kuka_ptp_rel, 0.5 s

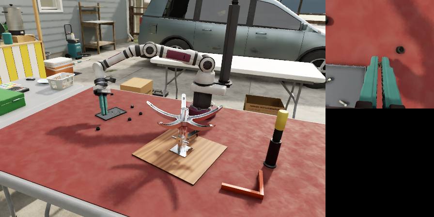R joints 68 72 45 6 91 -3, 316 -432 54, 43 35 -83, 89 -30 34, 6. Camera 1217 218 557, -86 -32 -40, -36 93 3

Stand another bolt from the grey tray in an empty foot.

PTP_REL {A1 2.23, A2 7.61, A3 -9.64, A4 8.50, A5 7.91, A6 9.44}
GRIP(0.0)
